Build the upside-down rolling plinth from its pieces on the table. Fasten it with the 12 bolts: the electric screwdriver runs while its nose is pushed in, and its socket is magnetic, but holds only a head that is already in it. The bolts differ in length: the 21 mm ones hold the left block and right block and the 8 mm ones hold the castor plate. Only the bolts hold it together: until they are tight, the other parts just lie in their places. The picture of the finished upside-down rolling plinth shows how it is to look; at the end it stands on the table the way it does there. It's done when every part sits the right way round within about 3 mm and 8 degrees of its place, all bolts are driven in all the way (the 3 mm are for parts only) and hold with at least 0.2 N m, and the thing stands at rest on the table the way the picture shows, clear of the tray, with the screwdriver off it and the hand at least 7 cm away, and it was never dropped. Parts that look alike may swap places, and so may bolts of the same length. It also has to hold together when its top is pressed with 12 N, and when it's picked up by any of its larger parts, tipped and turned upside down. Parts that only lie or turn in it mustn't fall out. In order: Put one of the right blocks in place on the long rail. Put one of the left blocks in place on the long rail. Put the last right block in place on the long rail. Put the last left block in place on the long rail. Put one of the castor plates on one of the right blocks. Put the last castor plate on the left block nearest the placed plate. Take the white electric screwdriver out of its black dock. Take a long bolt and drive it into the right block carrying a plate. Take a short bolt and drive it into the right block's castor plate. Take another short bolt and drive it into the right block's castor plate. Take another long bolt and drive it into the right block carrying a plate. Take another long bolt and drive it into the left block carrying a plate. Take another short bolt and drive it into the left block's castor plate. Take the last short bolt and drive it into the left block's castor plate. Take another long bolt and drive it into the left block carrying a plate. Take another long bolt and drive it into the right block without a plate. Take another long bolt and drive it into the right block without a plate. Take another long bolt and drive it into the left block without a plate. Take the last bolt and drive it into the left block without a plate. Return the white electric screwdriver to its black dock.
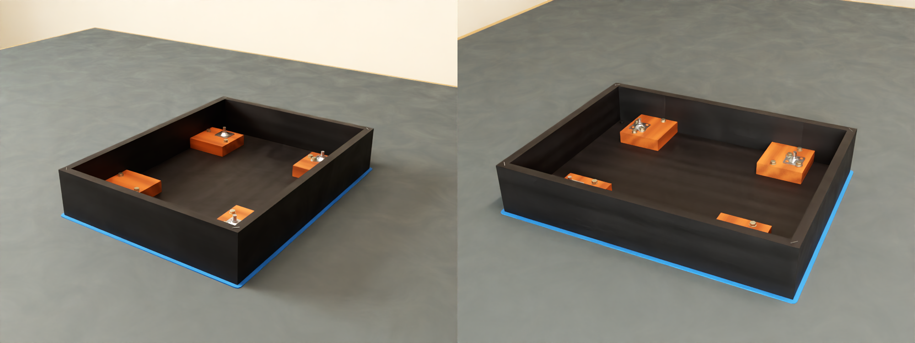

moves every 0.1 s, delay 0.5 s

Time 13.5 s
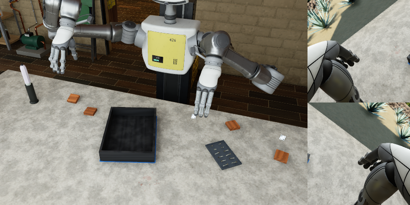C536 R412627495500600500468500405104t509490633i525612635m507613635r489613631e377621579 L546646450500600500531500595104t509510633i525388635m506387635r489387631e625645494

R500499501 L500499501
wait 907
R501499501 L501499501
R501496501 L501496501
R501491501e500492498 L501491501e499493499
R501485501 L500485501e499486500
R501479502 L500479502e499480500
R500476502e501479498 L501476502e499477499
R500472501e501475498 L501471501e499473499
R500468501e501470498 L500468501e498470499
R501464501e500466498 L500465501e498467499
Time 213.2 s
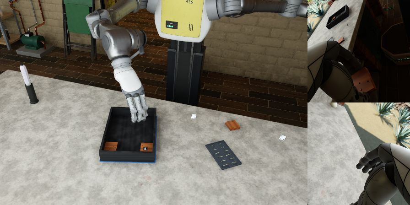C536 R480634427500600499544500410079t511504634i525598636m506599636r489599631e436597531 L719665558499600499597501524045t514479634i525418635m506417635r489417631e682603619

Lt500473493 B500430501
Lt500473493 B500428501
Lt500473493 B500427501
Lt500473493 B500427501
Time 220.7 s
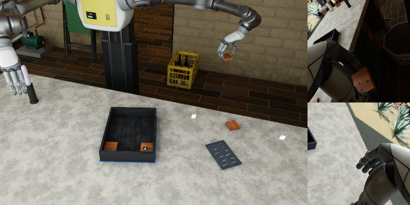C536 R367636469500600499549499413079t511504634i525598636m506599636r489599631e320600571 L602666592500600500595500532045t514479634i525418635m506417635r489417631e570609661

R464512537501492499500 L454506472499489501500t499473493e486536495
R463512538501492499500 L454505471499489501500t499473493
R463512539501492500500 L452505470499489500500t499473493e491526491
R465513538501492500500 L452505472499489500500t498473493
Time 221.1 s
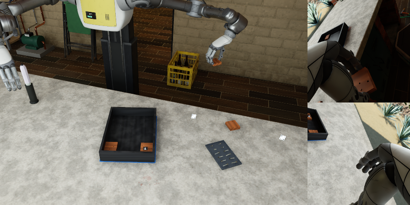C536 R353642484500600499558499418079t511504634i525598636m506599636r489599631e303605583 L583669581501600500589500546045t514479634i525418635m506417635r489417631e564623664

R465513537501492499500 L452506472499489501500t498473493
R466514537501492499500 L453506473499489501500t498473493
R467514537501492500500 L453507474499489500500t498473493
R467515537501492500500e484498533 L454507474499489500500t498473493e496517482
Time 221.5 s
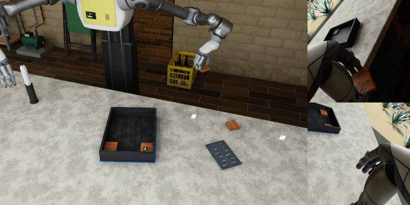C536 R338647500500600499567499426079t511504634i525598636m506599636r489599631e290608599 L563672568501600500580499560045t514479634i525418635m506417635r489417631e560635662

R466515537501492500500 L454507472499489500500t498473493
R465515537501493500500 L454507471499490500500t498473493
R466516538501493500500 L454507471499490500500t498473493
R468517538501492500500 L454507472499489500500t498473493
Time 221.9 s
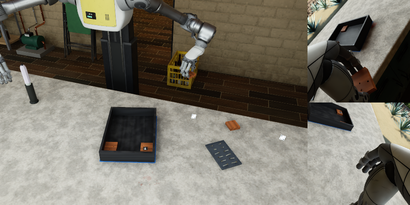C536 R323654515500600499575499434079t511504634i525598636m506599636r489599631e282610614 L543675556501600500569500572045t514479634i525418635m506417635r489417631e557643657

R471517538501492500500 L454507472499489500500t498473493e478534460
R474515536501493499500 L453506472500489500500t498473493
R480511528500495499500 L453506472500489500500t498473493
R487509520500496500500 L453507472499489500500t498473493
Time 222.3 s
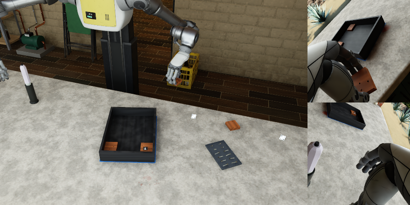C536 R309660530500600499582499442079t511504634i525598636m506599636r489599631e276609628 L524678544501600500557500582045t514479634i525418635m506417635r489417631e555653645

R494504510 L453508472499490500500t498473493e461529457
L454508473500490500500t498473493
L454508473500489500500t498473493
R501499501 L454507473499489500500t498473493
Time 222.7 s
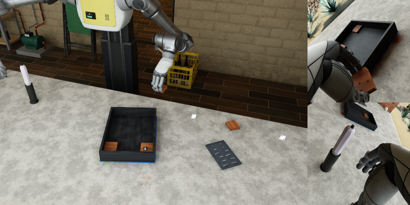C536 R298667545501600499587499451079t511504634i525598636m506599636r489599631e273608640 L503681532501600500542500591045t514479634i525418635m506417635r489417631e545666627

L454506473499490500500t498473493
L454506472499490500500t498473493
R501499501 L456506473499490500500t498473493
L459506475500490500500t498473493
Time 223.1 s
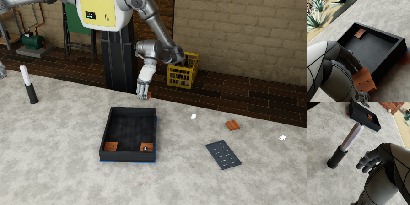C536 R296668547500600499588499453079t511504634i525598636m506599636r489599631e273608642 L483685519501600500526500596045t514479634i525418635m506417635r489417631e528677609

L467504480500492500500t498473493m500507498
L478502487499495500500t498473493
L490501495t498473493
Lt498473493
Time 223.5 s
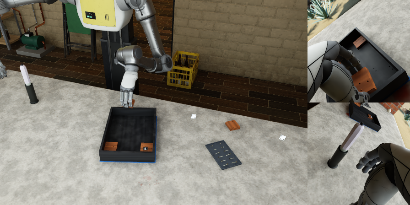C536 R296668547500600499588499453079t511504634i525598636m506599636r489599631e273608642 L463688507501600500511500599045t514479634i525418635m506417635r489417631e509682594

L501500501t498473493
Lt498473493
Lt498473493
Lt498473493
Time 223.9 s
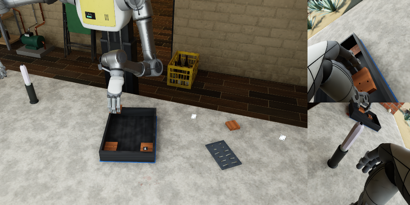C536 R296668547501600499588499453079t511504634i525598636m506599636r489599631e273608642 L453689501501600500503500600045t514479634i525418635m506417635r489418631e498682587

Lt498473493
Lt498473493
Lt498473493
Lt498473493
Lt498473493
Lt498473493
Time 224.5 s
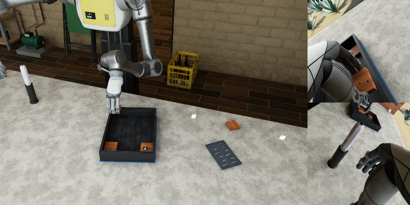C536 R296668547501600499588499453079t511504634i525598636m506599636r489599631e273608642 L453689501501600499503501600045t514479634i525418635m506417635r489418631e498683587

Lt497473493
Lt497473493
Lt497473493
Lt497473493
Lt497473493
Lt497473493
Lt497473493
Lt497473493
Lt497473493
Lt497473493
Lt497473493
Lt497473493
Lt497473493
Lt497473493
Lt497473493
Lt497473493
Lt497473493r501503500
Lt497473493
Lt497473493
Lt497473493
Lt497473493
Lt497473493
Lt497473493
Lt497473493
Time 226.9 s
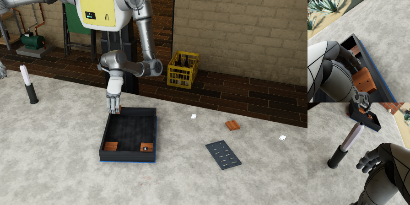C536 R296668547501600499588499453079t511504634i525598636m506599636r489599631e273608642 L453689501501600499503501600045t514479634i525418635m506417635r490418631e498683587

Lt497473493
Lt497473493
Lt497473493
Lt497473493
Lt497473493
Lt497473493
Lt497473493
Lt497473493
Lt497473493
Lt497473493
Lt497473493
Lt497473493r499503500
Lt497473493
Lt497473493
Lt497473493
Lt497473493r500504499
Lt497473493
Lt497473493
Lt497473493r500503500
Lt497473493
Lt497473493
L502502500t497473493i499516497
L504508499t497473493
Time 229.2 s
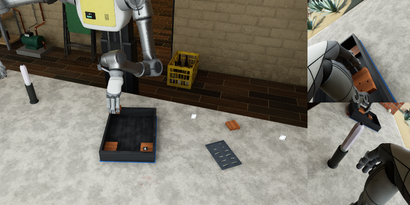C536 R296668547501600499588499453079t511504634i525598636m506599636r489599631e273608642 L453689501501600499503501600045t514479634i525418635m506417635r489418631e498683587

L505515499t497473493
L506518498501499501500t497473493
L506520497t497473493
L507521496t497473493
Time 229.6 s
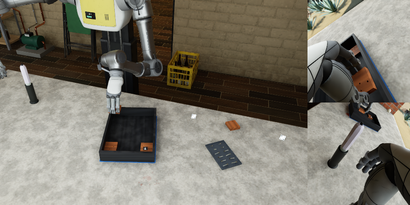C536 R296668547501600499588499453079t511504634i525598636m506599636r489599631e273608642 L453690501501600499503501600045t514479634i525418635m506417635r489418632e498683587

L506520497t497473493
L505517498t497473493
L503512499t497473493
L502506500t497473493
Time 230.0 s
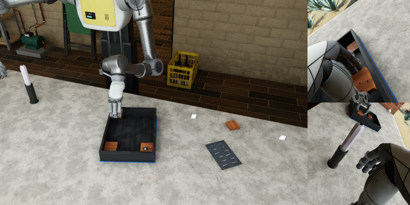C536 R296668547501600499588499453079t511504634i525598636m506599636r489599631e273608642 L455697500500600501502499600045t514479634i525418635m506417635r489418632e499683590

Lt497473493
Lt497473493r501503499
Lt497473493
Lt497473493
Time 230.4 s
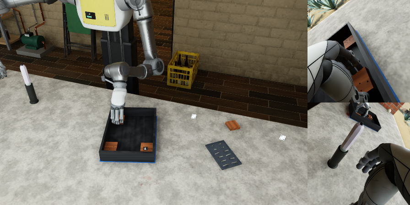C536 R296668547501600499588499453079t511504634i525598636m506599636r489599631e273608642 L456705498500600501502499600045t514479634i525418635m506417635r489418632e500684593

Lt497473493
Lt497473493
Lt497473493
Lt497473493
Lt497473493
